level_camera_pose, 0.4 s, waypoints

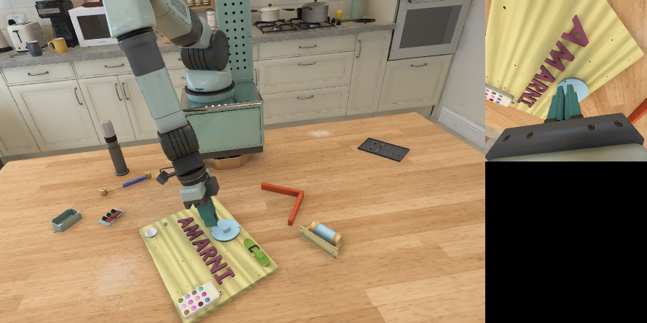R -113 516 542, 21 97 -10, 15 7 99, 6. Camera 575, -4 54 84, 100 7 0
R472629386521597490515507599006

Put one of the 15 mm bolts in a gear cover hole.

R471629385521597490515507599000
